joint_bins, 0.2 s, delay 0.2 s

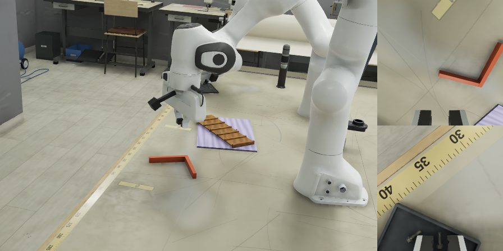R joints -4 40 -10 128 25 -13 2, 609 -576 22, 35 -28 -89, -63 -78 0, 13. L joints 12 -8 -27 149 -6 38 32, 481 470 200, 0 0 -100, 68 -74 0, 17. Camera 202 1715 701, 19 -91 -37, -97 -23 7

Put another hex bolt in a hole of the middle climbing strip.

127 129 129 128 128 127 128 41 128 128 128 128 128 128 128 53
